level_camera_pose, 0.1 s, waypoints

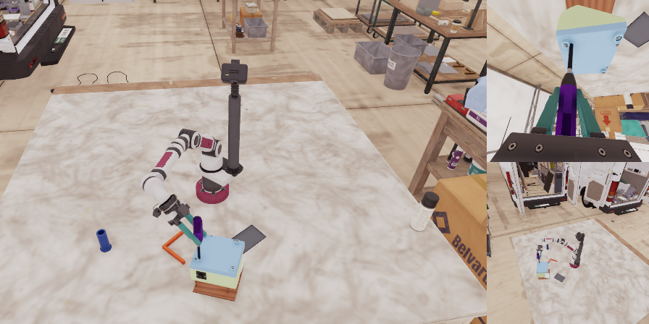R -116 972 795, 65 70 -29, 42 -1 91, 30. Camera 1292, 2 63 78, 100 -3 0
R471743449565570471542499591030

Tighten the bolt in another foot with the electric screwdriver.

R471743448564570470542500591000
